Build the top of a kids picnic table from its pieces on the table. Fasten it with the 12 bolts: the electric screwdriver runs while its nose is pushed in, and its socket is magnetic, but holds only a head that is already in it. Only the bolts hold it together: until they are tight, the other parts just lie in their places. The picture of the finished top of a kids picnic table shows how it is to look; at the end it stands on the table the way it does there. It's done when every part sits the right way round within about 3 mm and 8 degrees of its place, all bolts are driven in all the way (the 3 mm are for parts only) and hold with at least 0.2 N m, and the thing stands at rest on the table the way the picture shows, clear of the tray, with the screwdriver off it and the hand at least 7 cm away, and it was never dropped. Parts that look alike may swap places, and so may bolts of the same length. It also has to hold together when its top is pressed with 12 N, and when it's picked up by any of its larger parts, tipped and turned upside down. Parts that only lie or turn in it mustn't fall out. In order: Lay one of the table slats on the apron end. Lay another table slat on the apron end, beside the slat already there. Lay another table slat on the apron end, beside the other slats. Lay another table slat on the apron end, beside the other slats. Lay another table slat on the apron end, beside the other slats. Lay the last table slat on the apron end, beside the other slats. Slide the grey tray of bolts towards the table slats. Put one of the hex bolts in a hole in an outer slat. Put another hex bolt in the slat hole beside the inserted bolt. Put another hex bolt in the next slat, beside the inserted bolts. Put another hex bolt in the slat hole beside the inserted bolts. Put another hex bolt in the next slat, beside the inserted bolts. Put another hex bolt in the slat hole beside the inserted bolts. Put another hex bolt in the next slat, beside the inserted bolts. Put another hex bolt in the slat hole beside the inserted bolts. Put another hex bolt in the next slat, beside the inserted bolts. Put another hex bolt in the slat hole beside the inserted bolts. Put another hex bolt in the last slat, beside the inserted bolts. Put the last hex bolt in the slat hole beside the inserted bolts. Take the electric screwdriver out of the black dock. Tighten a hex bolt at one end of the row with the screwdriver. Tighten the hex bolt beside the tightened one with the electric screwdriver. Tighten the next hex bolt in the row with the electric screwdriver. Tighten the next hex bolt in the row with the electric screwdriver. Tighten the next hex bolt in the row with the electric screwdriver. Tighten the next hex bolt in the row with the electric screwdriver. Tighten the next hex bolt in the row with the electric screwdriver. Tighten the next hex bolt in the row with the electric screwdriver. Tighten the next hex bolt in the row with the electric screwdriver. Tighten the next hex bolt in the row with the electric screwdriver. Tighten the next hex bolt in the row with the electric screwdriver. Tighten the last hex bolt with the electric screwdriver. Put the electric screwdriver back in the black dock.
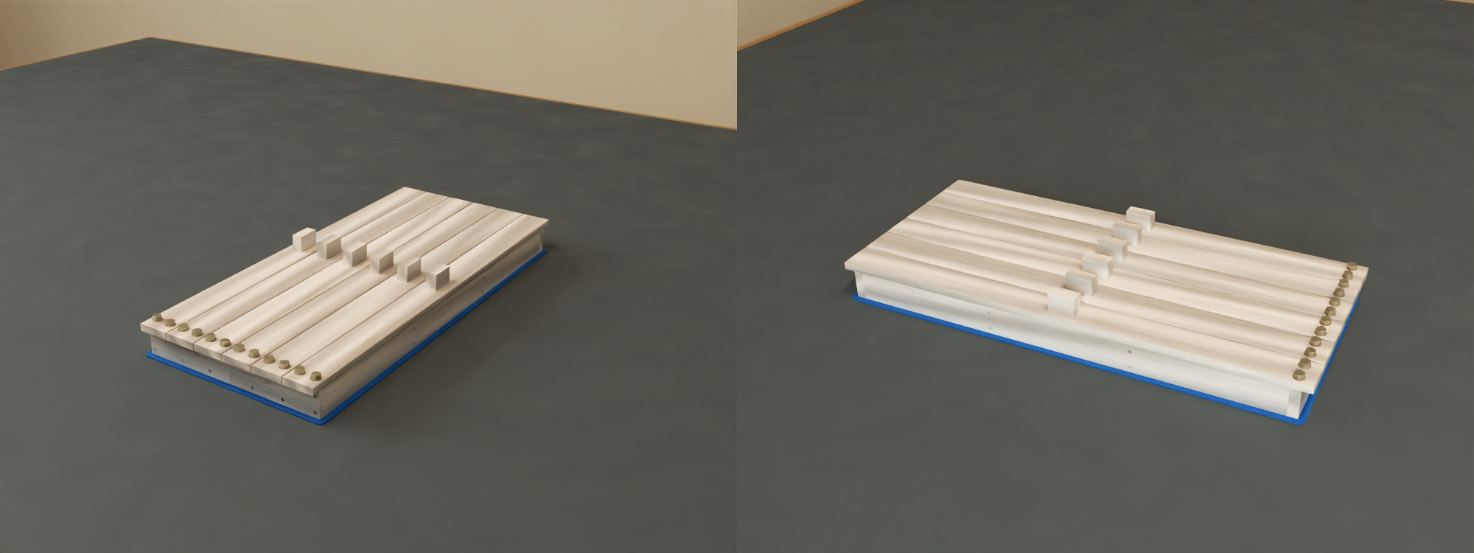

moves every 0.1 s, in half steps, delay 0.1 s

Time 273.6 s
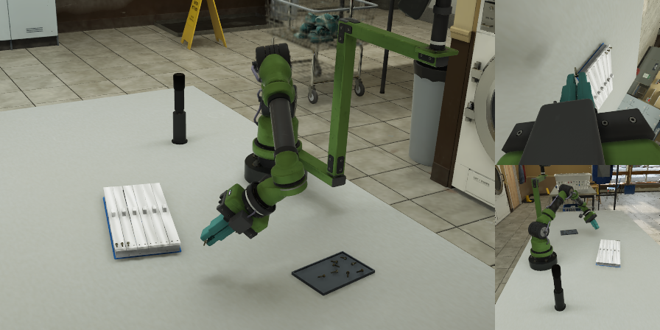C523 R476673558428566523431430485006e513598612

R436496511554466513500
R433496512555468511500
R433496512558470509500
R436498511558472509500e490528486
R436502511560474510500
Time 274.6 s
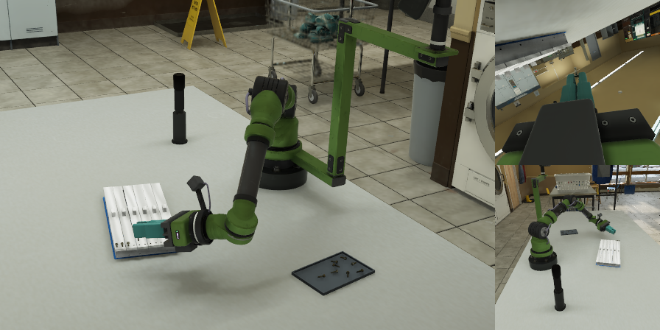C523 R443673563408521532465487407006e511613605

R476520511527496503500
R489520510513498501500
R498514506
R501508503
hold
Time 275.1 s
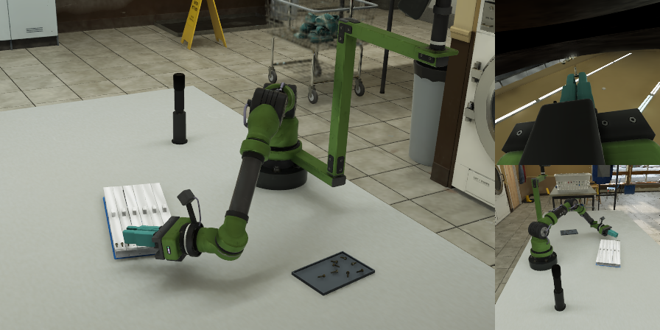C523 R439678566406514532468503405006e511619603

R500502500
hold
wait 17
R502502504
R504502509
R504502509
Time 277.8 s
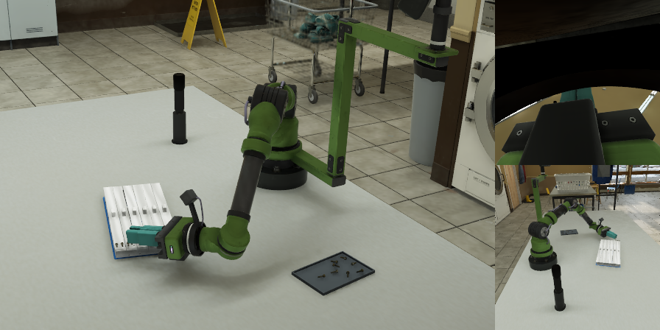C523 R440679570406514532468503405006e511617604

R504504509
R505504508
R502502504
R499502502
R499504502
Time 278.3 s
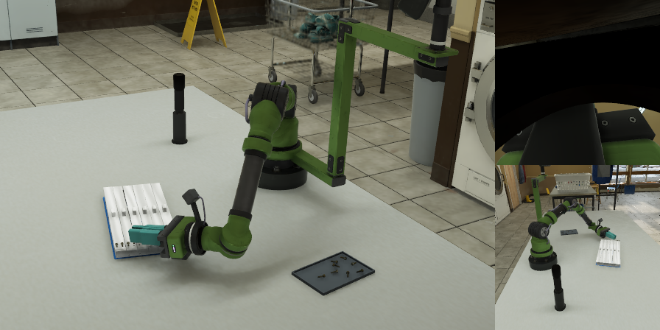C523 R440680571406514532468503405006e512616604

R500504500
hold
R500502500
R500504500
hold
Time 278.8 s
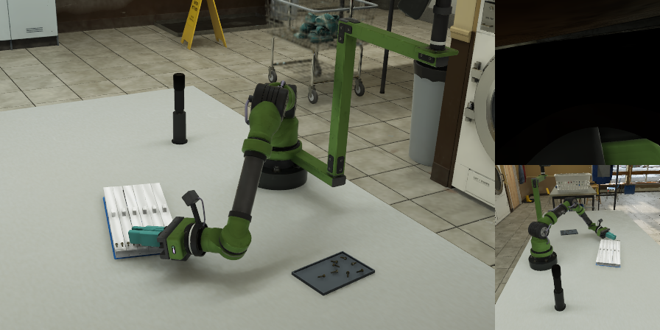C523 R440681571406514532468503405006e511617604

R500502500
R500502500
R500504500
R500504500
R502504501
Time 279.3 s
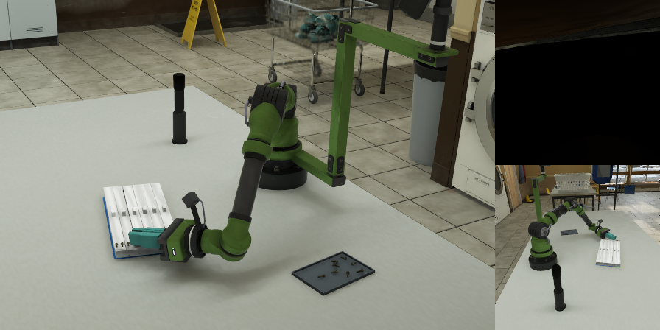C523 R440682571406514532468503405006e511617604

R502504501
R500504500
hold
hold
hold
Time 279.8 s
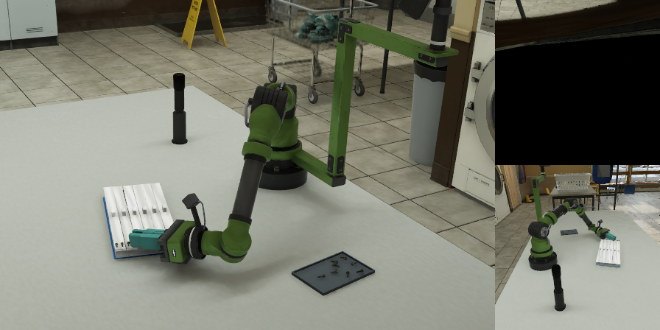C523 R441682571406514532468503405006e511618603

hold
hold
hold
hold
hold
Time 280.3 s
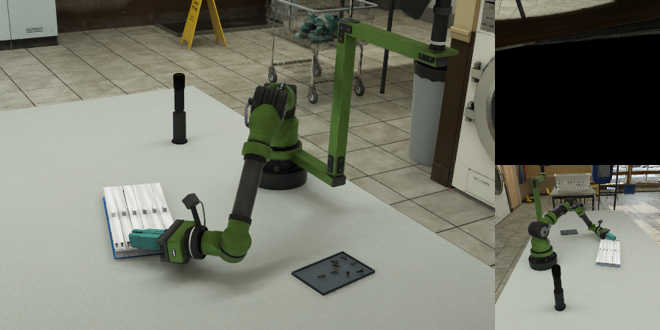C523 R441682571406514532468503405006e511618604

hold
hold
hold
hold
R500500500500500500514
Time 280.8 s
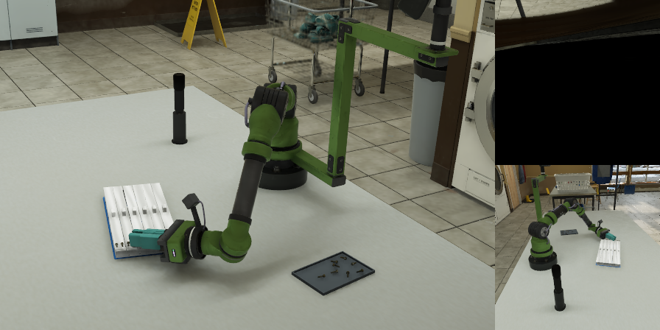C523 R441682571406514532468503405006e511618604

R500500500500500500506
hold
hold
hold
hold
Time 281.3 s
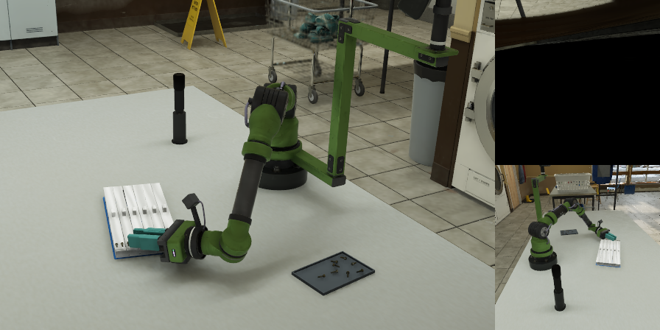C523 R441682571406514532468503405012e511618604

hold
hold
hold
hold
hold
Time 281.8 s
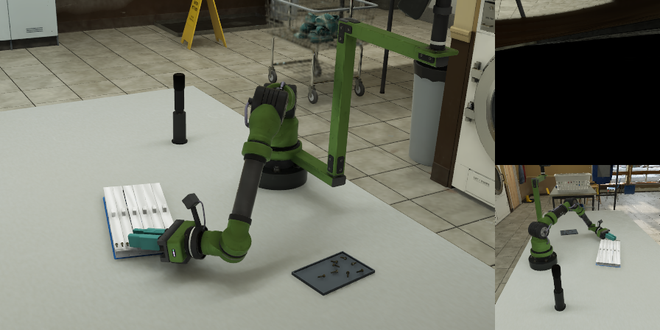C523 R441682571406514532468503405012e511618604

hold
hold
hold
hold
hold
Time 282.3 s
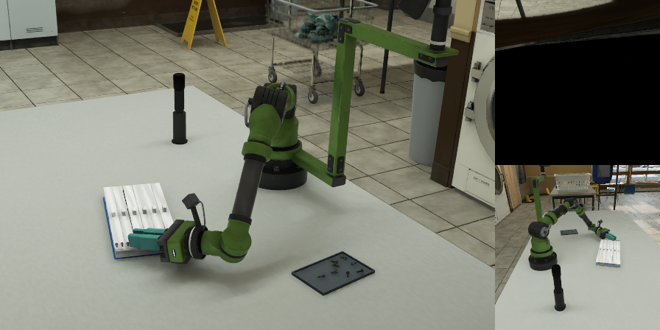C523 R441682571406514532468503405012e511618604

hold
hold
hold
hold
hold
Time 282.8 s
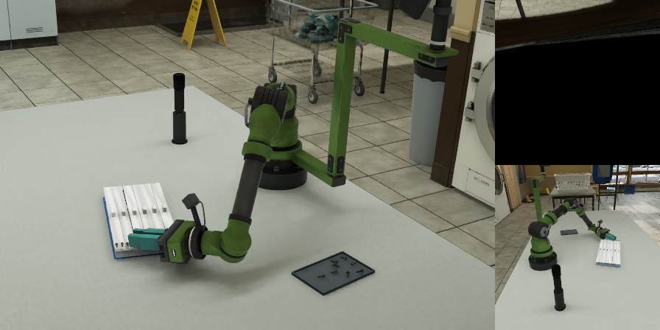C523 R441682571406514532468503405012e511618604

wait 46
R502498501
R506494499
R512488496
R520478494502500497500
R533468493503498492500
R551466495505498484500e507450519
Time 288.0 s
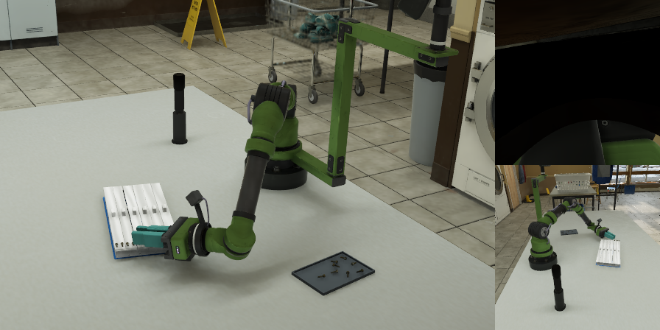C523 R444678570407515532468504405012e514613605

R569470496509496475500e498440525
R584478499511494464500
R595488499513492458500
R604494497514488456500
R606496497513486454500
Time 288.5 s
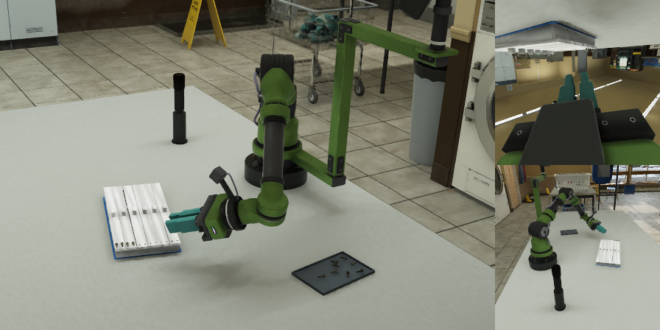C523 R466672570413540529479522405012e516597613

R606498497512484455500
R606500497510482454500e495468526
R609502496510480454500
R609504496509478456500
R611504497506478457500
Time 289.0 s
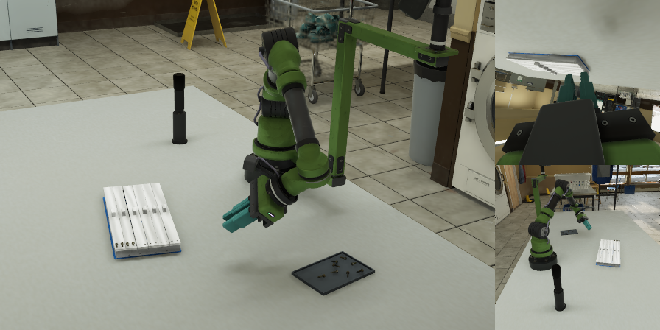C523 R497672569433571521509536407012e517588620

R609504496504476457500
R608508495502474456500
R609512496501472458500
R609512496500472460500
R609512496497472460500
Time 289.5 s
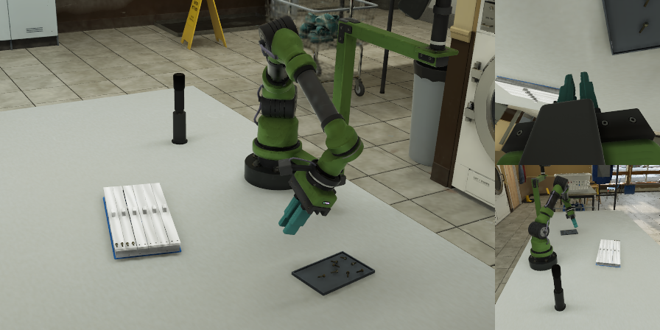C523 R528674568462592510545528415012e516585623

R608514495494472461500
R602518496494472465500
R583520496494476472500
R563518495495482478500
R537514498495490485500
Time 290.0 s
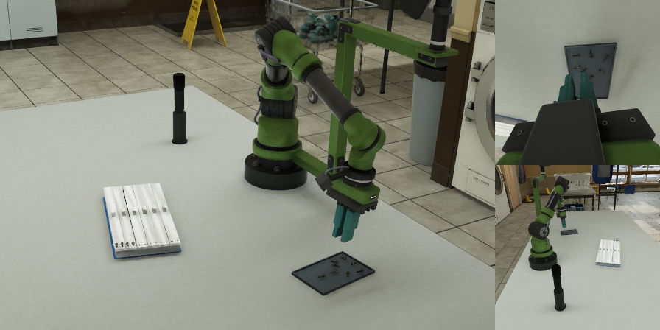C523 R552678568489599501569508428012e514586621

R517512499497496493500
R504508500
hold
hold
hold
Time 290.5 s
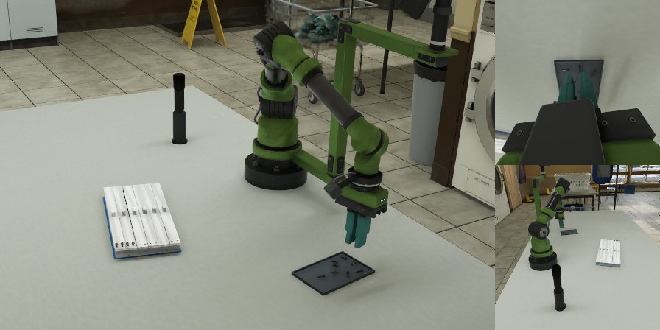C523 R558681568496600498573502432012e514588620

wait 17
R499504497
R497512493
R493524488498500499500
R491536485497502501500
R488540485497502501500
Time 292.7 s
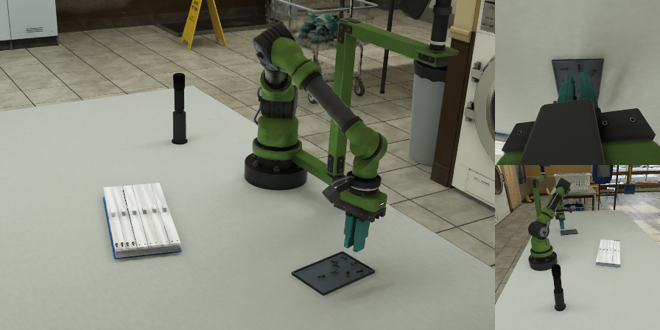C523 R557683566496600498573501432012e513589619

R493536488
R495526492
R499516497
R498508499
hold
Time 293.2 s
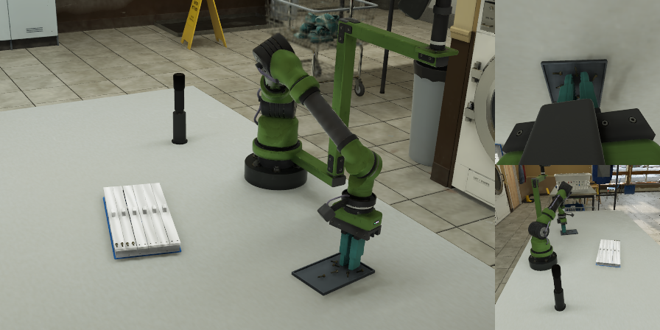C523 R555692563496600497572500431012e513594615

R500500500
R500500500498500499488
hold
hold
hold
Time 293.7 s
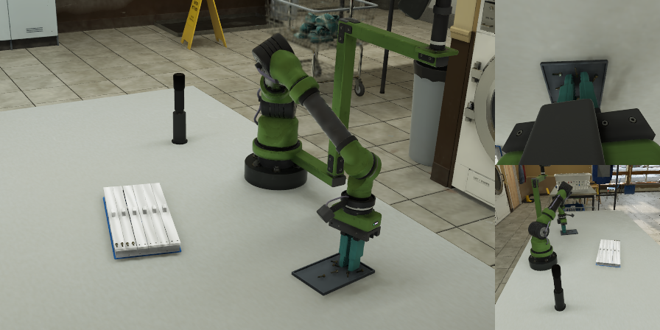C523 R555692563497600496572500431012e513594615

hold
hold
hold
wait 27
R500492500
R500484500502500501500
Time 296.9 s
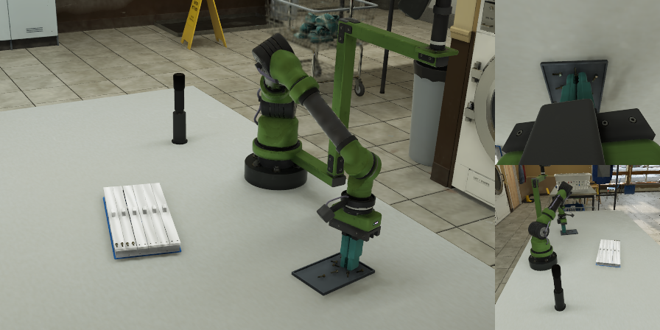C523 R555692563497600496572500431006e513593615

R487474501501504506500
R471466501501508510500
R445464500503512518500
R423464501505518525500
R406470502504524531500
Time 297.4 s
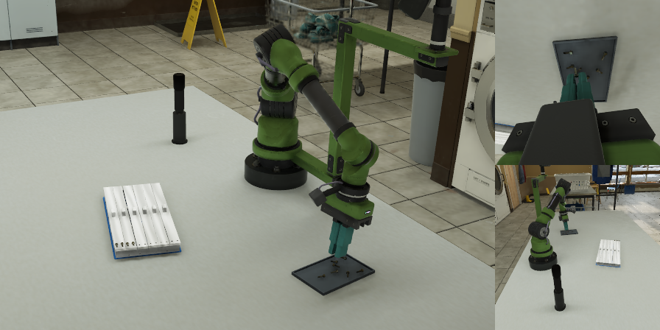C523 R544683564483599499565510425006e514588619

R392476502502526537500
R386478503501526539500
R385478502500526540500
R385482502497526541500
R386484503496526543500
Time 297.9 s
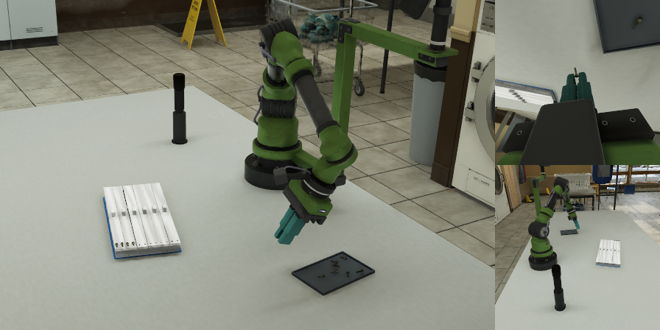C523 R512677564450586508536529411006e516586621

R389486503495524542500
R390486501492522542500
R390488501491520544500e493522481
R387492502491518544500e479530477
R387494502489518543500
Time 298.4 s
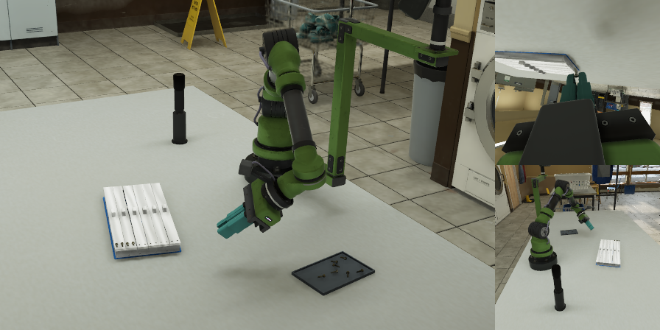C523 R481673564422561516504530405006e515592616

R390494501486516544500
R392496502486514544500
R395500501486512544500
R406504502486508541500
R418510502487506535500
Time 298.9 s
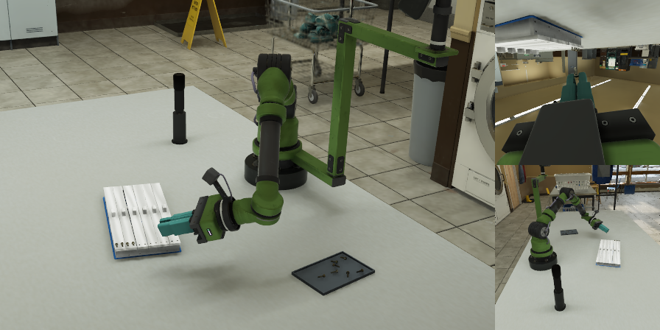C523 R452673565406527521482514403006e513604609

R437516505491504525500e481546481
R461522508494502517500
R481522507496500510500
R495516504
R501510503
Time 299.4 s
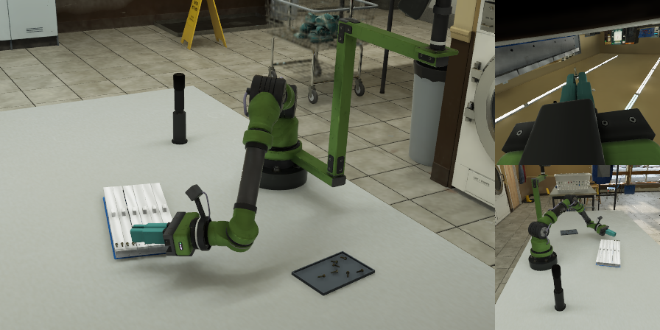C523 R442677566404514522479505402006e510612606

hold
hold
R500500500
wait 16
R501502506
R504502509
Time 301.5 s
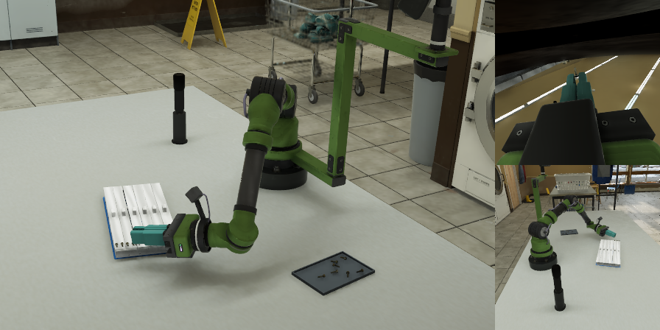C523 R442678566404515522479506402006e510613605

R504502509
R502504508
R501504510
R502502511
R504502509
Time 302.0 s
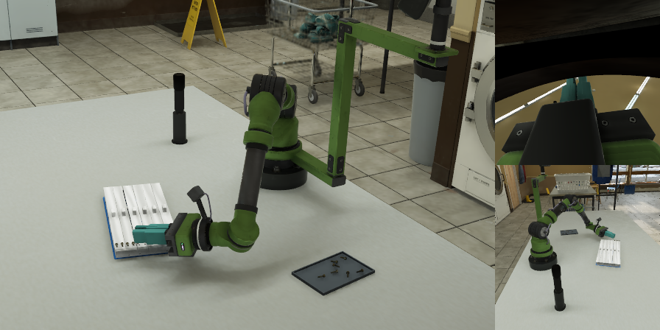C523 R443679569404515522479506402006e510611606

R502504508
R501504510
R502504508
R501504506
R501504503
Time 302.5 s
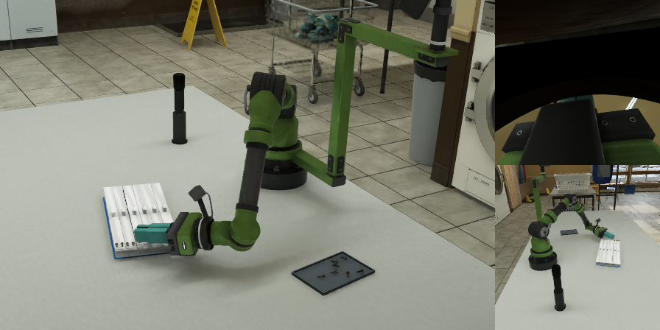C523 R443680572404515522479506402006e511611606

hold
R500502500
R500502500
R500504500
hold
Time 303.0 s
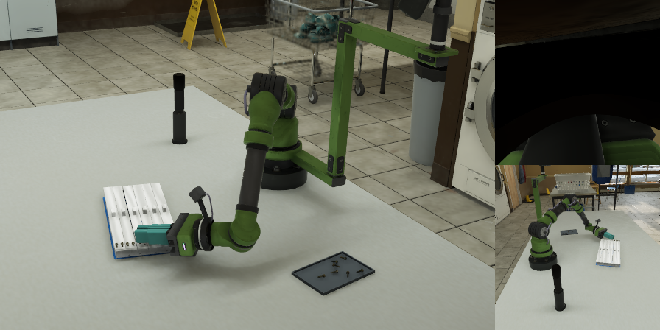C523 R443680572404515522479506402006e510611606

R500502500
R500502500
R499504502
R499504502
hold
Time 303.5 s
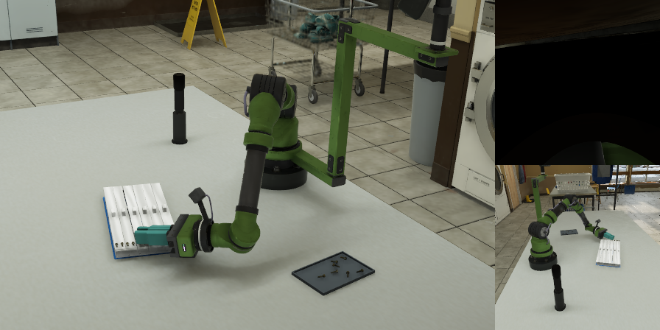C523 R443681572404515522479505402006e510612606

R502504501
R500504500
R500504500
hold
hold
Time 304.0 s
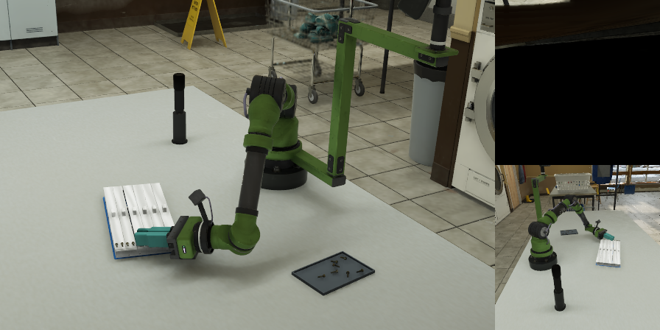C523 R443682572404515522479506402006e510612606

hold
hold
hold
hold
hold
hold
hold
hold
hold
hold
hold
R498500499
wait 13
R500498500500500500514
R501498498500500500506
hold
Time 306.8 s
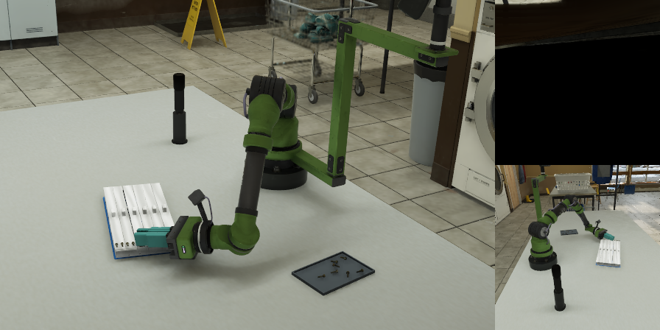C523 R443682572404515522479506402006e510612606

R500502500
hold
hold
hold
hold
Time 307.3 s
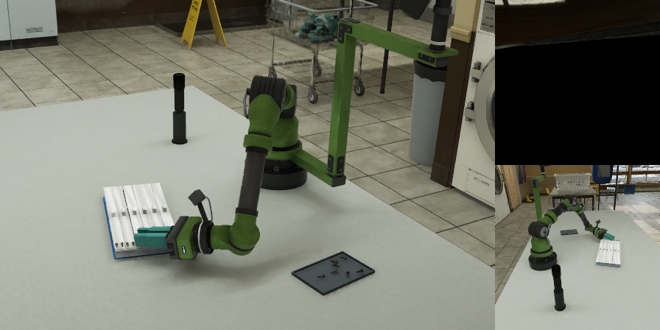C523 R443682572404515522479506402012e510612605

hold
hold
hold
hold
hold
